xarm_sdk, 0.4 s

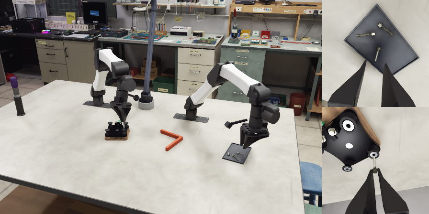R 387 37 103, 39 1 -92, 2 100 2, 11. L 355 613 57, 0 0 -100, -90 -43 0, 34. Camera 1578 656 777, -86 -30 -41, -33 94 -1
right.set_servo_cartesian([387.0, 37.3, 103.0, 178.6, 23.1, 178.1])
right.set_gripper_position(121)
left.set_servo_cartesian([355.3, 613.4, 56.9, -179.9, -0.3, -64.4])
left.set_gripper_position(382)

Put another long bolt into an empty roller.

right.set_servo_cartesian([387.1, 36.8, 102.4, 178.6, 23.1, 178.1])
right.set_gripper_position(77)
left.set_servo_cartesian([355.1, 613.9, 53.1, -179.8, -0.1, -64.4])
